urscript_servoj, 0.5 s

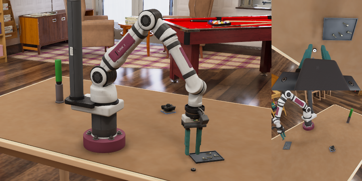R joints 92 36 110 -9 40 -141, -10 -378 58, 1 1 -100, 62 -79 0, 27. Camera -1351 -843 701, 85 44 -28, 46 -89 1
servoj([1.6037, 0.6213, 1.9274, -0.1628, 0.6959, -2.4617])
rq_move(168)

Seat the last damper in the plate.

servoj([1.6732, 0.7371, 1.8419, -0.1617, 0.6539, -2.5448])
